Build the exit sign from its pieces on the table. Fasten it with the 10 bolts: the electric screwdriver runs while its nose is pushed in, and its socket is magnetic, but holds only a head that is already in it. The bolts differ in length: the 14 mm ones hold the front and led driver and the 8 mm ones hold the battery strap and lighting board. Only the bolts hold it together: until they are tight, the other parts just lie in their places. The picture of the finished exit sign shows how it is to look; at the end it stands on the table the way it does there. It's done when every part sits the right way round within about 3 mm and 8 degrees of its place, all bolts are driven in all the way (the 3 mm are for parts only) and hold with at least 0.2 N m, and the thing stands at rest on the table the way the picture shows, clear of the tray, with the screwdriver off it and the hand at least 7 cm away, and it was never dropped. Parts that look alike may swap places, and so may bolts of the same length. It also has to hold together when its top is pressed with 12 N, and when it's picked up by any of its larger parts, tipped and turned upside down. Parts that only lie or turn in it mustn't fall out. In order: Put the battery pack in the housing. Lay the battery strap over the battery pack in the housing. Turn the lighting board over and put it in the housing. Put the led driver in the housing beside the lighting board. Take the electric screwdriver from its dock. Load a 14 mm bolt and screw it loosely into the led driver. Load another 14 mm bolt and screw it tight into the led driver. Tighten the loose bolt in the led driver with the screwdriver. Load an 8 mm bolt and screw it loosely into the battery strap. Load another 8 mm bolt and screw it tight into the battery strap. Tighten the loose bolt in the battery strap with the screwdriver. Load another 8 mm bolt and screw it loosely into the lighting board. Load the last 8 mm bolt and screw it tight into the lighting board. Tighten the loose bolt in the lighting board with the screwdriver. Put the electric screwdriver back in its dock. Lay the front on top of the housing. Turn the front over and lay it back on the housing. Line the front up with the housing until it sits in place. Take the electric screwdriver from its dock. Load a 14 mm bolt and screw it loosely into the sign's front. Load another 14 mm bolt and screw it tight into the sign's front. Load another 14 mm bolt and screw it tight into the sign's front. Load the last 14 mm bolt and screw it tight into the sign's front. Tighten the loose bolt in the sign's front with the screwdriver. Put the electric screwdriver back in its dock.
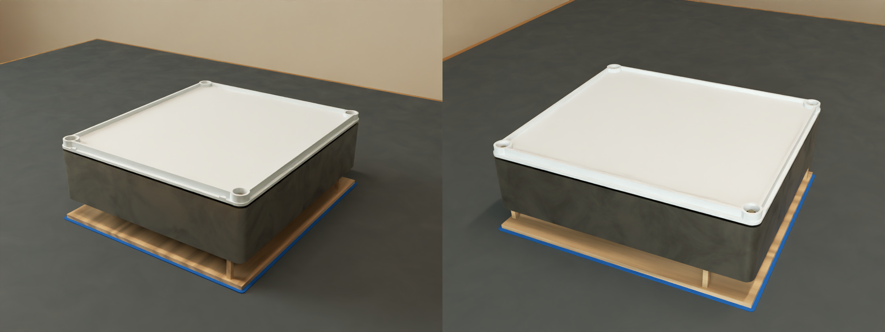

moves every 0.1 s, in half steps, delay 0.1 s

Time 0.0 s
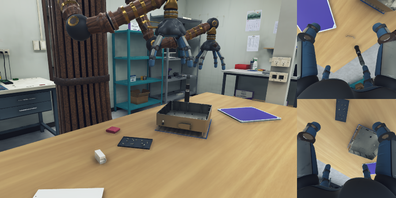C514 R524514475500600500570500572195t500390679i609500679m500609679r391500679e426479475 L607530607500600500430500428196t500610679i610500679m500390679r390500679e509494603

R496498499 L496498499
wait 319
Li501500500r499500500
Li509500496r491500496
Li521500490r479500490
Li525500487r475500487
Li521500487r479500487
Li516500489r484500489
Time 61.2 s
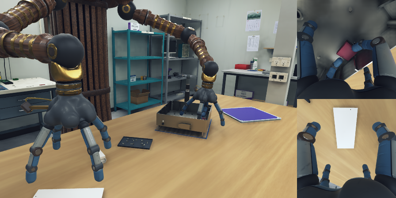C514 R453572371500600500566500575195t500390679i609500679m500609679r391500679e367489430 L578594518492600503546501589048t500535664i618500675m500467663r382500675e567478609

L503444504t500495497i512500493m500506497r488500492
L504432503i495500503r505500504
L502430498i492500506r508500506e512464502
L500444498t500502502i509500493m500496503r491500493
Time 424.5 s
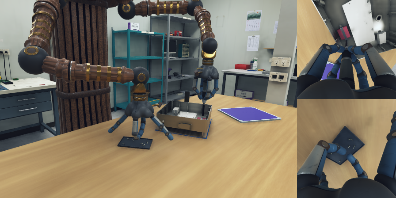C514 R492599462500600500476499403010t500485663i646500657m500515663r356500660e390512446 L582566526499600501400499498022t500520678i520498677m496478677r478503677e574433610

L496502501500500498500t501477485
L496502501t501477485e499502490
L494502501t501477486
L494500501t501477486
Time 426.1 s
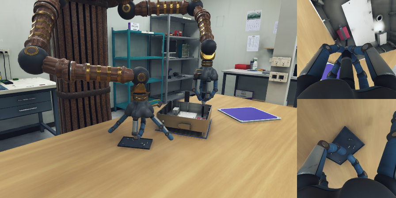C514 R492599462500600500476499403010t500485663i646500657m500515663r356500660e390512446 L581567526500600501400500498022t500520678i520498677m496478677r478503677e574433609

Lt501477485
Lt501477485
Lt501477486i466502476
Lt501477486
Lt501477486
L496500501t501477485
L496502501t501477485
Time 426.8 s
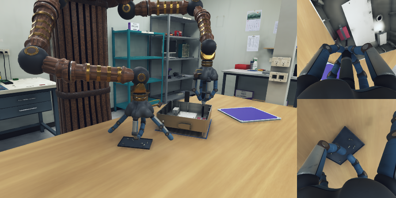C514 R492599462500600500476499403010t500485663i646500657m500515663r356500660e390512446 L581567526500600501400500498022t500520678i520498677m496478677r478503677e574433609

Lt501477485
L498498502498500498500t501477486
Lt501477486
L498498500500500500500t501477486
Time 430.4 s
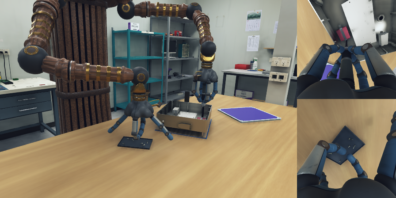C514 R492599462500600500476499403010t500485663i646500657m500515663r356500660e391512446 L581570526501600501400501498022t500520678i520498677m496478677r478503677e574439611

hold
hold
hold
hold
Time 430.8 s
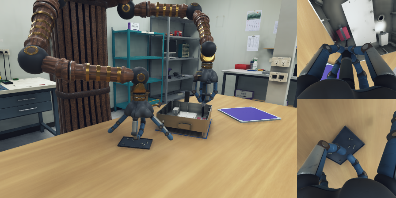C514 R492599462500600500476499403010t500485663i646500657m500515663r356500660e391512446 L581570526500600501400500498022t500520678i520498677m496478677r478503677e574440611

hold
hold
hold
hold
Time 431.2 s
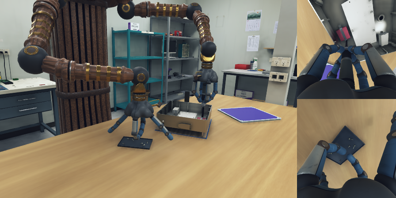C514 R492599462500600500476499403010t500485663i646500657m500515663r356500660e391512446 L581570526500600501400500498022t500520678i520498677m496478677r478503677e574440611

hold
L499520504
Lt500476485
L499518508m513531479
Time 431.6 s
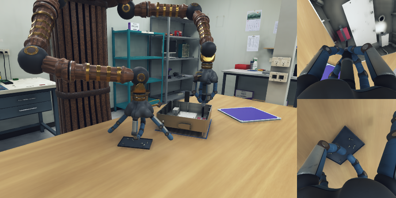C514 R492599462500600500476500403010t500485663i646500657m500515663r356500660e391512446 L581570526500600500400500497020t500519678i516491675m487480676r478510677e574440611

hold
hold
hold
hold
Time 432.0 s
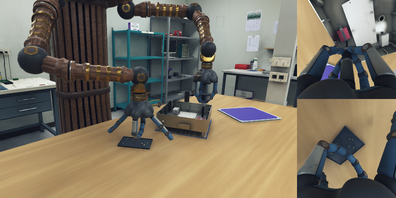C514 R492599462500600500476499403010t500485663i646500657m500515663r356500660e391512446 L581570526500600500400500498020t500519678i517492675m488479676r478509677e574440612

hold
hold
hold
hold
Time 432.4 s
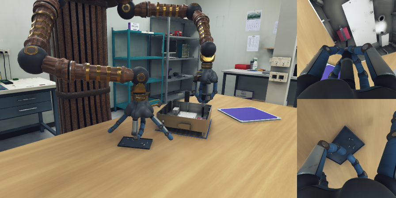C514 R492599462500600500476500403010t500485663i646500657m500515663r356500660e391512446 L581570526500600500400500498020t500519678i517492675m488479676r478509677e574440612

hold
hold
hold
L499520506t500481488i476504484m507527483r528495483
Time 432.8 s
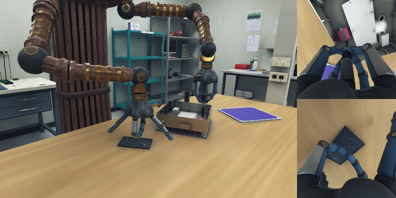C514 R492599462500600500476500403010t500485663i646500657m500515663r356500660e391512446 L581570526500600500400500498020t500519678i517492675m488479676r478509677e574440612

Lt500492496i490503495m504511495r511497495
Lt500501500i501500500m500499500r500500501
Lt500501500i501500500r499500500
Lt500502500i502500500m501498500r499499500
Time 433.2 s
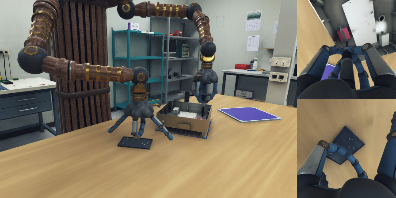C514 R492599462500600500476499403010t500485663i646500657m500515663r356500660e391512446 L581570526500600500400500498022t500520678i518492676m487479676r477509677e574440612

Lt500502500i502500500m501498500r498499500
Lt500506500i506501500m502495501r495498500
Lt500508500i509505502m507492502r493495501
Li508506502m509494502r493492501
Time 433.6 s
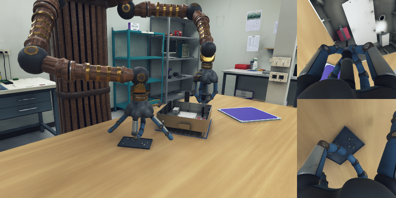C514 R492599462500600500476500403010t500485663i646500657m500515663r356500660e391512446 L581570526501600500400501498029t500524678i521492676m488476676r475510677e575440612

Li506505502m508497501r497493501
Lt500499501i501504502m506500501r501495501
Lt500492501i494502501m504506501r508498501
Lt500489500i489501500m502510500r511499500
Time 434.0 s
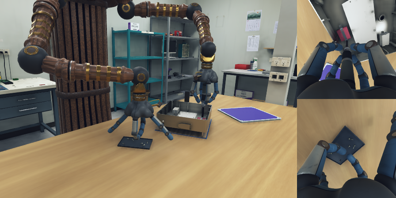C514 R492599462500600500476499403010t500485663i646500657m500515663r356500660e391512446 L582570526501600500400501498041t500530678i529499678m498470678r469501679e574440611

Lt500487500i487500500m501512500r513499500
Lt500498499i497500499m500502499r504500498
Lt500491493i487500491m500514491r517500490
Lt500482486i474501480m500527481r530500479
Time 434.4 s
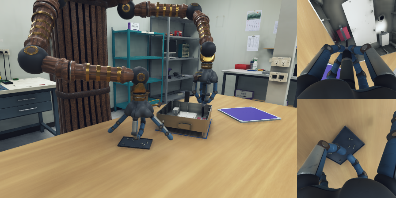C514 R492599462500600500476499403010t500485663i646500657m500515663r356500660e391512446 L581570526501600500400501498025t500522680i521499680m500477680r475500681e574440611

Lt500476483i467501475m500534475r538500473
Lt500476485
Lt500477485
Lm499533477
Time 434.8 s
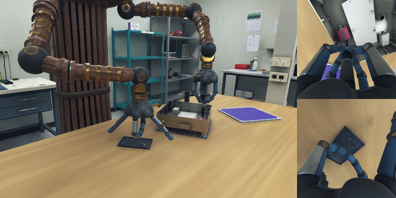C514 R492599462500600500476499403010t500485663i646500657m500515663r356500660e391512446 L582571526501600501400501498023t500521677i519500677m501479677r476501679e574440611

hold
hold
hold
hold
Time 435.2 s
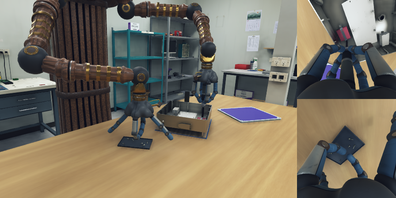C514 R492599462500600500476499403010t500485663i646500657m500515663r356500660e391512446 L581571526501600501400501498023t500521677i519500677m501479677r476501679e574440611

L497514506
L497510506
L497504504
L497496504
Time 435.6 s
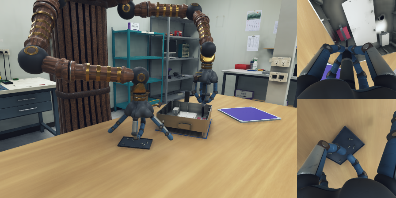C514 R492599462500600500476500403010t500485663i646500657m500515663r356500660e391512446 L581571526501600500400501498023t500521677i519500677m501479678r476501679e574440612

L496488503
L496482503
L498474502e501486496
L498470500
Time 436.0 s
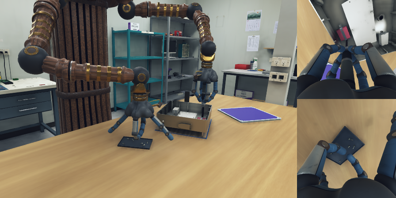C514 R492599462500600500476499403010t500485663i646500657m500515663r356500660e390512446 L581569527501600500400501498023t500521677i519500677m501478678r476500679e575439613

L498476500
L496486501
hold
hold
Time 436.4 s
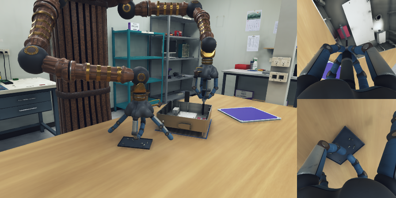C514 R492599462500600499476499403010t500485663i646500657m500515663r356500660e390512446 L582564527501600500400501498023t500521677i519500677m501478678r476500679e575435613

hold
hold
hold
hold
hold
hold
Li468500476
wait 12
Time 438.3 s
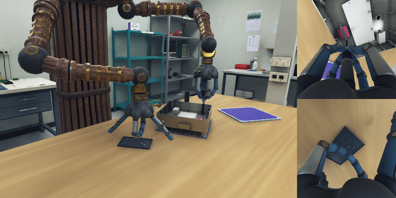C514 R492599462500600500476499403010t500485663i646500657m500515663r356500660e390512446 L582565527501600500400501498023t500521677i519500677m501478678r476500679e575435613

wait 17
Lm498533476
L496494499
L496486499
L495474493
L489466478e499486478
L479466457
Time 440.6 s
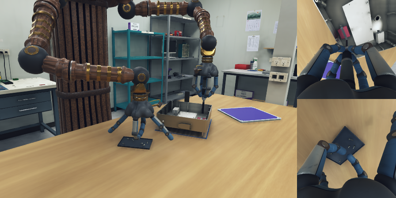C514 R492599462500600499476499403010t500485663i646500657m500515663r356500660e390512446 L581561525501600500400501498023t500521677i519500677m501478678r476500679e575434614

L468482433
L464504425e494522425
Re504502499 L472522440500500502500
L483532463e492534453
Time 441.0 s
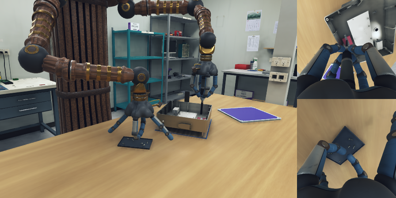C514 R492599462500600500476499403010t500485663i646500657m500515663r356500660e390511446 L575560511500600501400500498023t500521677i519500677m501478678r476501679e574434602

Re504506499 L492532487
L498516498
L495510505
hold
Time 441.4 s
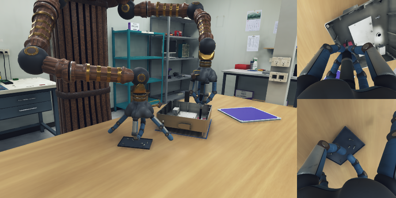C514 R492599462500600500476499403010t500485663i646500657m500515663r356500660e390512446 L574566508499600501400499498023t500521677i519500677m501478678r476501679e573440597

L498498502
hold
hold
hold
hold
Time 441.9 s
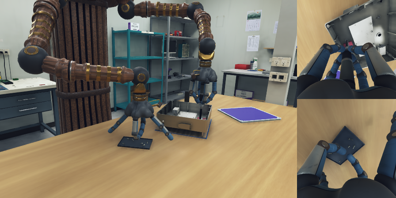C514 R492599462500600500476499403010t500485663i646500657m500515663r356500660e390512446 L574566508500600500400500498023t500521677i519500677m501478678r476501679e573440597

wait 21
L500498502500500498500
L502500502
L501502504500500498500e498500486
L501504504501500496500
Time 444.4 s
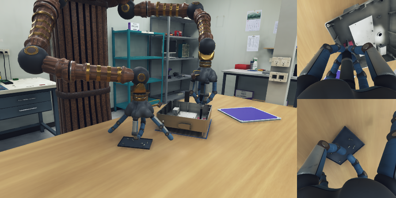C514 R492599462500600500476499403010t500485663i646500657m500515663r356500660e390512446 L574567508500600500400500498023t500521677i519500677m501478678r476501679e573440597

L500504502
L498504502
L500504502
hold
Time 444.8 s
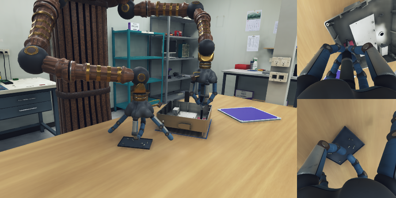C514 R492599462500600500476499403010t500485663i646500657m500515663r356500660e390512446 L575568509502600501400502498023t500521677i519500677m501478678r476501679e573440596

hold
hold
L498502502
hold
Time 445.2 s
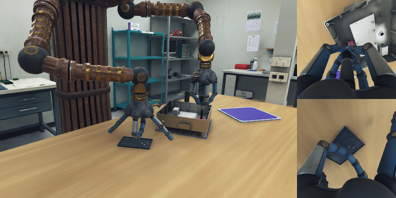C514 R492599462500600500476499403010t500485663i646500657m500515663r356500660e390512446 L575568509502600501400502498023t500521677i519500677m501479677r476501679e573440596

hold
hold
hold
hold
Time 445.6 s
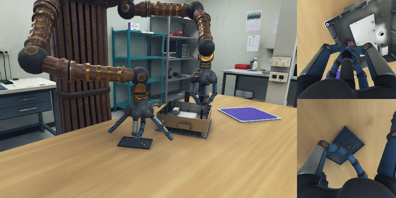C514 R492599462500600500476499403010t500485663i646500657m500515663r356500660e390512446 L575569509502600501400502498023t500521677i519500677m501478677r476501679e573440596

hold
hold
hold
hold
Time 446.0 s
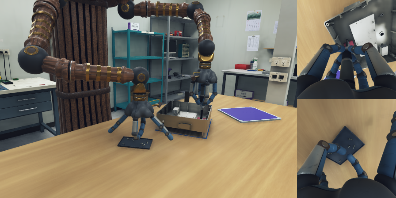C514 R492599462500600500476499403010t500485663i646500657m500515663r356500660e390512446 L575569509502600501400502498023t500521677i519500677m501479677r476501679e573440596

hold
hold
hold
L499500504
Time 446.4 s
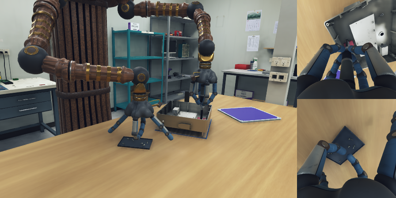C514 R492599462500600500476499403010t500485663i646500657m500515663r356500660e390512446 L575569509502600501400502498023t500521677i519500677m501479677r476501679e573440596

L497498504
hold
hold
hold
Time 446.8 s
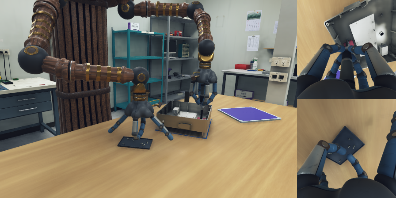C514 R492599462500600500476499403010t500485663i646500657m500515663r356500660e390512446 L575568509502600500400502498023t500521677i519500677m501478677r476501679e573440596

L498502502
hold
L498502502
hold
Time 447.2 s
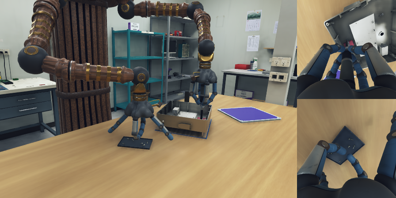C514 R492599462500600500476499403010t500485663i646500657m500515663r356500660e390512446 L575568509502600500400502498023t500521677i519500677m501478677r476501679e573440596

hold
hold
hold
hold
